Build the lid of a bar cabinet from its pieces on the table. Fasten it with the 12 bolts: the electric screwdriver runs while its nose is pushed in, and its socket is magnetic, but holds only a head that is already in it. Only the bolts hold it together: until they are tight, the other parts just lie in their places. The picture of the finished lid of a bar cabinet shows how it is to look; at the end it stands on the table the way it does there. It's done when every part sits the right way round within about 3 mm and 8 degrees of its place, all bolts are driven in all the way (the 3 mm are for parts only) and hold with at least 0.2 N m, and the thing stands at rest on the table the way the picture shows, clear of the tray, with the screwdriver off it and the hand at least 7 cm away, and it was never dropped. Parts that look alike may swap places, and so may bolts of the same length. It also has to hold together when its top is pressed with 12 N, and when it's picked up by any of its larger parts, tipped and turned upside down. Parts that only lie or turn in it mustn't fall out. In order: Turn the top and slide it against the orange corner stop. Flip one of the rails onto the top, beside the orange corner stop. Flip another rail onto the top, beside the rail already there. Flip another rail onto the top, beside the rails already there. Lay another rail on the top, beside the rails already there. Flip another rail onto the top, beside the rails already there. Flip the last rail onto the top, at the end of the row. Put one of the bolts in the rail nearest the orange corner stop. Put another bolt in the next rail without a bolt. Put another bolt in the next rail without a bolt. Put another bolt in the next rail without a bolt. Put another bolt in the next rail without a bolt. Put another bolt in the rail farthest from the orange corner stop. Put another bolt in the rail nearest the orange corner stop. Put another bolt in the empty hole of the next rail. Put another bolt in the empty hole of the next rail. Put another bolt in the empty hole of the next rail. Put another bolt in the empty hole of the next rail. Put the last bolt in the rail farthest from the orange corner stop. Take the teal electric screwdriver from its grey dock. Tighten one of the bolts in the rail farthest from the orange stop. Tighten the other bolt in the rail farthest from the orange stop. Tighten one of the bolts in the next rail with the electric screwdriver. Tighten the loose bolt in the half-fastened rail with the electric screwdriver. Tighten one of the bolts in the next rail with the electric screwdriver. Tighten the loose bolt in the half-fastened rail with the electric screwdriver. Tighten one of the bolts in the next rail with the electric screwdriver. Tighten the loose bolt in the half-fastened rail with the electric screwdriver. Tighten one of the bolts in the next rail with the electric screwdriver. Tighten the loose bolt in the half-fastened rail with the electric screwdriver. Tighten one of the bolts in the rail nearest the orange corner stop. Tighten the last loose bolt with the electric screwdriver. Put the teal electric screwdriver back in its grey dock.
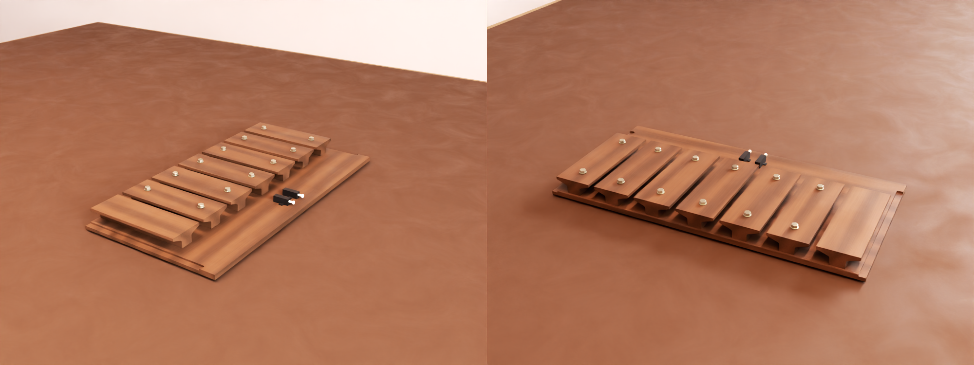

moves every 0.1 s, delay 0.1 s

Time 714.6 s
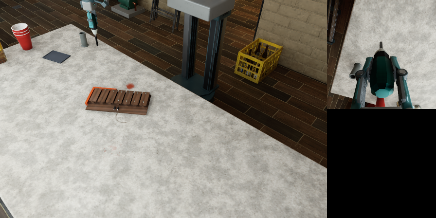C543 R405670611501600501474501403033e426616623

R541503443499498500500
R540503443500498500500
R539502443500498500500
R538501444499498500500
R538501445499498500500
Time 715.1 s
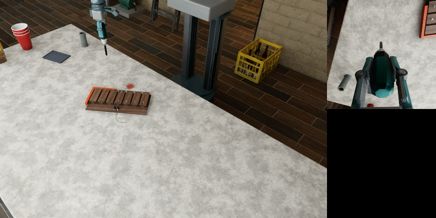C543 R422672587501600501477501403033e440618602

R538502445499498500500
R540503445
R541504444500498500500
R541506444499498500500
R540508443499497499500
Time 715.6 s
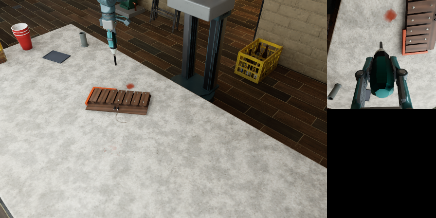C543 R438673563500600501479501402033e454619582

R540508442
R540508442500498499500
R540507443500498500500
R540507445
R539508446499498500500
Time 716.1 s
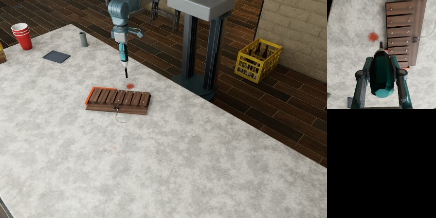C543 R455677539501600500483501402033e467622560

R538510446499498500500
R537512446
R535514449500498500500
R527515461
R518514474
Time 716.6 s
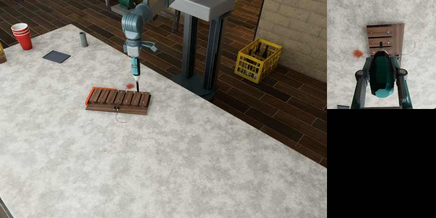C543 R471682516500600500485500401033e480626539

hold
R503503496
hold
hold
hold
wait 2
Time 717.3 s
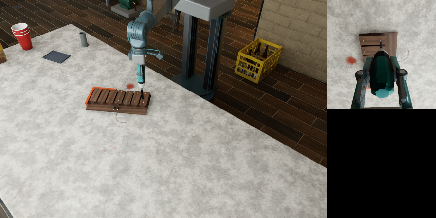C543 R475686509500600500486500401033e484630532

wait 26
R501499500
R501501501500500499500
R501503501
R501505501
R500505501
R500505500
R500504500
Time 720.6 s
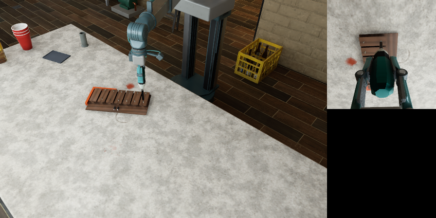C543 R476688510501600500486500401033e484631533

R500503500
R500502500
R500502500
hold
R500501500
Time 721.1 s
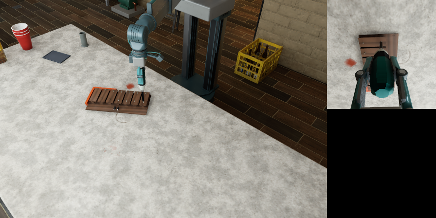C543 R476690510501600500486500401033e484633533

hold
R500501500
hold
R500501500
hold
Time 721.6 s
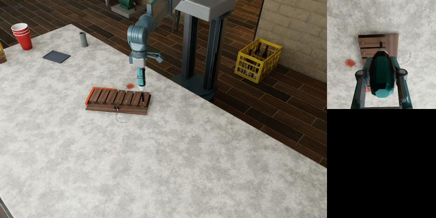C543 R476690510501600500486500401033e484634533

R500500501
hold
R500499500500500500500
hold
hold
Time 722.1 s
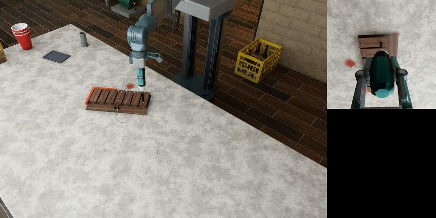C543 R476691510501600500486500401033e484634533

hold
hold
hold
hold
hold
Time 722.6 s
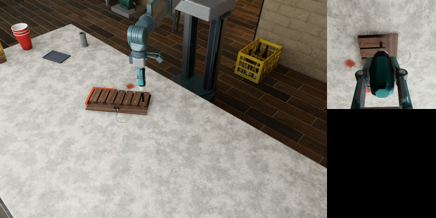C543 R476691509502600500486500401033e484634533

hold
hold
hold
hold
R500499500499500500500
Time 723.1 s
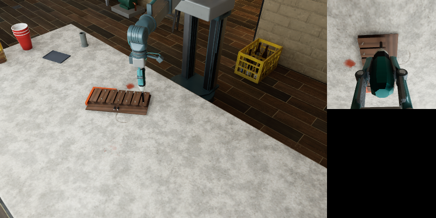C543 R476691509502600500486500401033e484634533

hold
R500499501
R500500501
R500501501
hold
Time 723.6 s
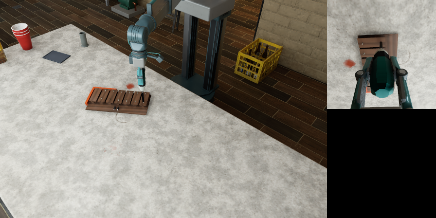C543 R476691510502600499486499401033e484634533

R500502500
R500503500
R500504500
R500505500
hold
hold
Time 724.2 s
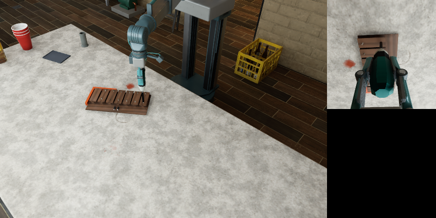C543 R476691510502600499486499401033e484634533

R500504500
R500505500
hold
R500505499
R500505499500500500500
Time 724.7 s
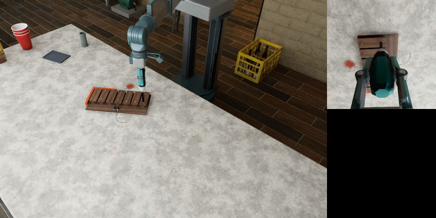C543 R476691510502600498486499401033e484635534

hold
R500505500
R500506500
hold
R500506500
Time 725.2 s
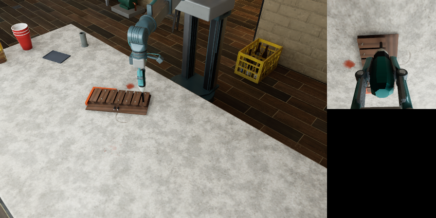C543 R476692510502600498486499401033e484635533

hold
hold
R500507499
hold
R500507499
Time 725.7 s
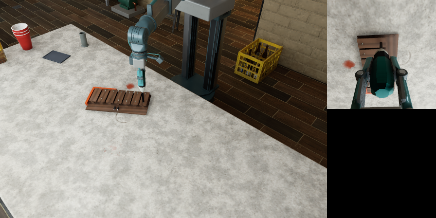C543 R476692510502600498486498401033e484635534

R500508499
hold
R500509499
hold
R500509499
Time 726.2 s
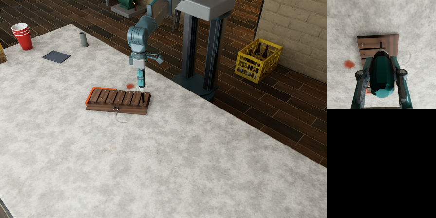C543 R476692510501600498486499401033e484635533

R500510499
hold
hold
R500510499
R499511499
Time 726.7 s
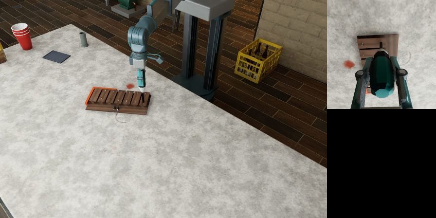C543 R476692510501600498486499401033e484636533

hold
hold
R500512499
hold
R500512499
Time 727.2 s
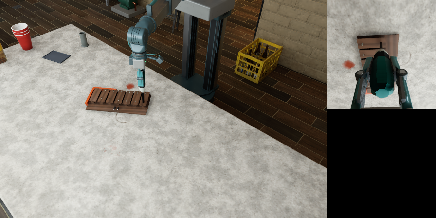C543 R476693510502600498486499401033e484636533

hold
hold
hold
hold
hold
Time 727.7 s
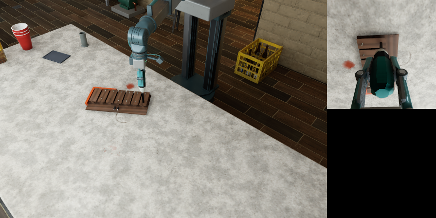C543 R476693510501600498486498401033e484636533

hold
hold
hold
hold
hold
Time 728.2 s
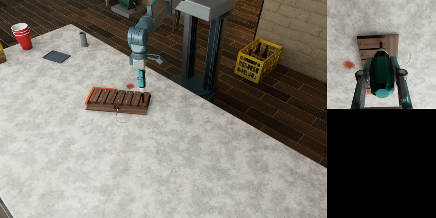C543 R476693510502600498486499401033e484636533

hold
hold
hold
hold
hold
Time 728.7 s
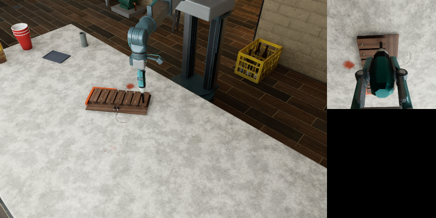C543 R476693510502600498486499401033e484636533

hold
hold
hold
hold
hold
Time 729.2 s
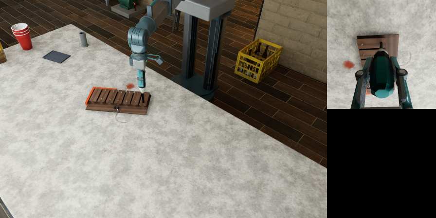C543 R476693510501600498486499401033e484636533

hold
hold
hold
hold
hold
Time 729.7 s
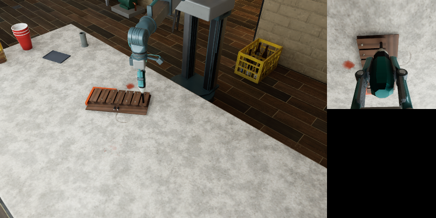C543 R476693510501600498486499401033e484636533

hold
hold
hold
hold
hold
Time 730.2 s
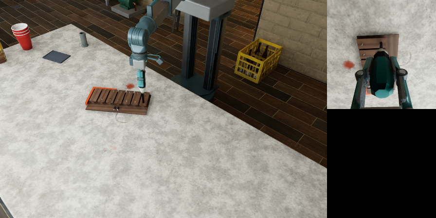C543 R476693510501600498486499401033e484636533

hold
hold
hold
hold
hold
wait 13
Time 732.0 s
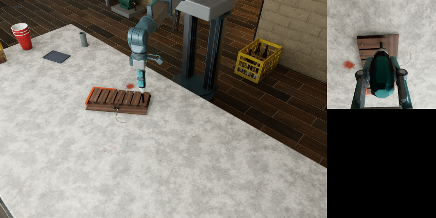C543 R476693510501600498486499401033e484636533

hold
hold
hold
hold
hold
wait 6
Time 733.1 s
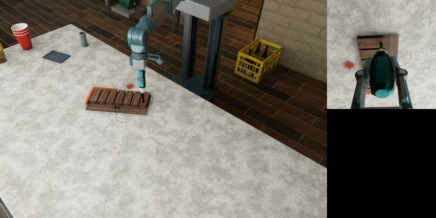C543 R476693510501600498486499401033e484636533

hold
hold
hold
hold
hold
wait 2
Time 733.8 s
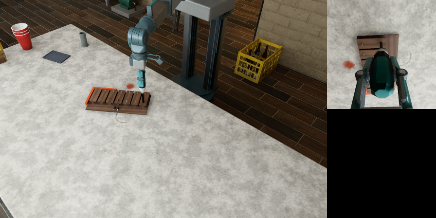C543 R476693510501600498486499401033e484636533

hold
hold
hold
hold
hold
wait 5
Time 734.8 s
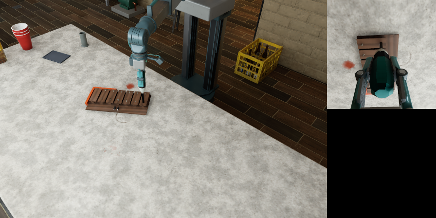C543 R476693510501600498486499401033e484636533

hold
R500507499
R501502498
R501497500499500500500
R501496508493500500500
R500498517486500499500
R499502525481500499500
R498503527479500498500
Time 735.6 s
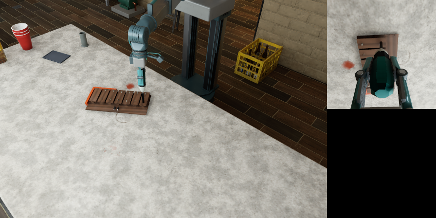C543 R476692513501599489486490402033e484636545

R498505527479500498500
R497506526480500498500
R497507526480500498500
R497507523482500499500
R498504516488500500500
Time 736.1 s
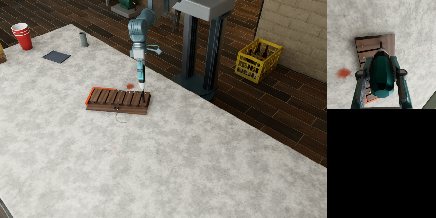C543 R475695523504592461485462409033e483641567

R499500508
R501497502
R501495500
hold
hold
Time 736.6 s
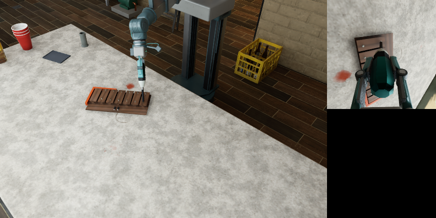C543 R475696527504588452485453413033e484644576

R500499501
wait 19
R500497500
R501490501503500500500
R502483501507500500500
R503478500513500501500
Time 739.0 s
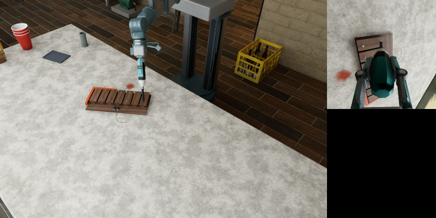C543 R475694527504588453485454412033e484641575

R504477499518500501500
R504480499521500502500
R504483499523500502500
R504488500523500502500
R505493499521500501500
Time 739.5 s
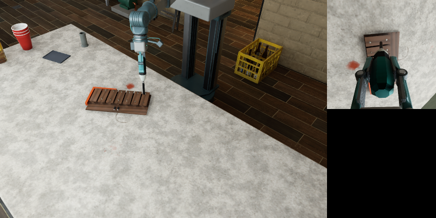C543 R476686527502597476486476404033e485631563

R504499500517501501500
R503503499512500501500
R501503500
R500502500503500500500
hold
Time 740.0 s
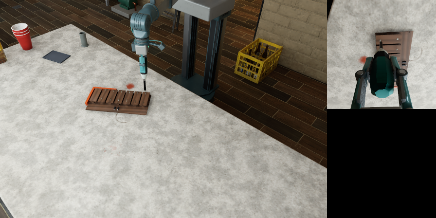C543 R477685526501600499486499401033e487629550

hold
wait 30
R501500501
R502502501
R502504501
R502505501
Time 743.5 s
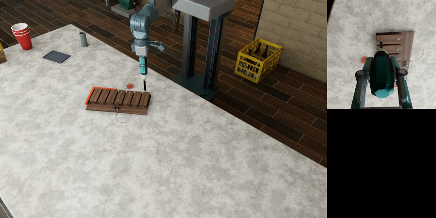C543 R478686527501600499486500401033e487630550

R501505501
R500505500
R500504500
R500503500
R500502500
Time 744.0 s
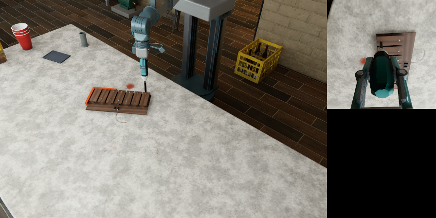C543 R478689527501600500486500401033e487632550

R500501500
R500501500
R500501500
hold
R500501500
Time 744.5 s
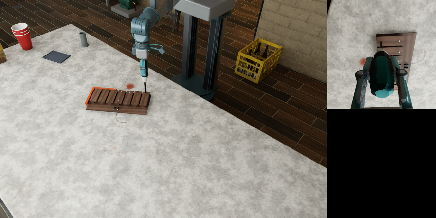C543 R478690527501600499486500401033e487633550

hold
R500501500
R500499500
hold
hold
hold
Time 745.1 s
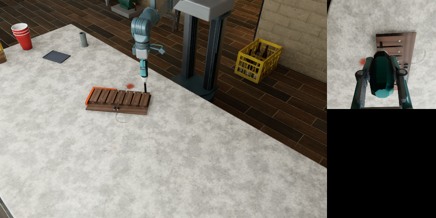C543 R478690527501600499486500401033e487633550

hold
hold
hold
hold
hold
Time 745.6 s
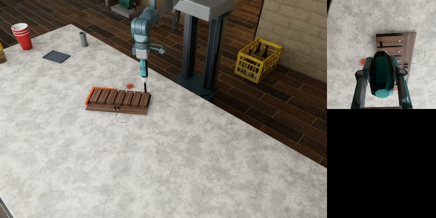C543 R478690527501600499486500401033e487633550

hold
hold
hold
hold
R501500500
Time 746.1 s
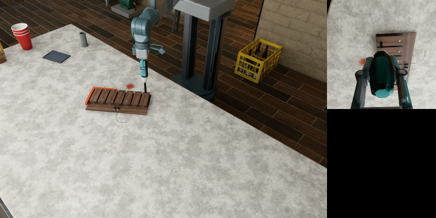C543 R478690527501600499486500401033e487633550

R501501500
R501502499
R501503499
R500504499
R500505500
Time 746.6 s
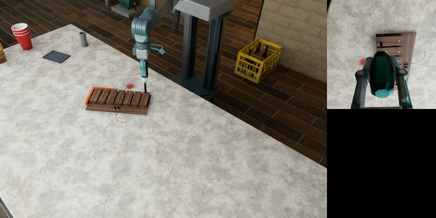C543 R478690527501600499486499401033e487633550

R500505500
R500505500
R500505500
hold
hold
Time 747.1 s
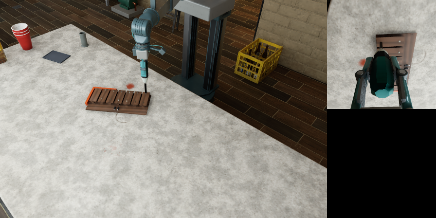C543 R478691527501600499486500401033e487634549

R500504500
hold
hold
hold
hold
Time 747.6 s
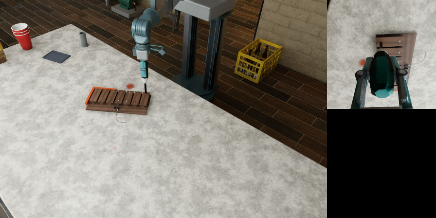C543 R478691527501600499486499401033e487634550

hold
hold
hold
hold
hold
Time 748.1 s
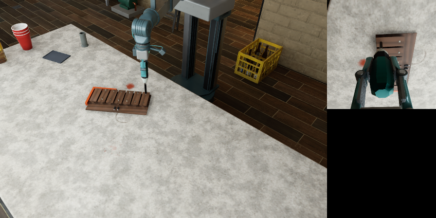C543 R478691527501600499486499401033e487634550

hold
R500503500500500500500
hold
hold
R500504500
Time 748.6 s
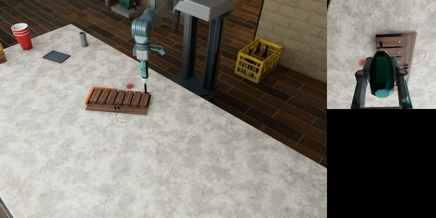C543 R478691527501600499486499401033e487635550

hold
R500504500
R500505500
hold
R500505500
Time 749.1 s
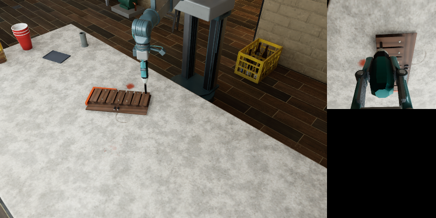C543 R478692527501600499486499401033e487635550

R500505500
hold
R500505500
R500506500
hold
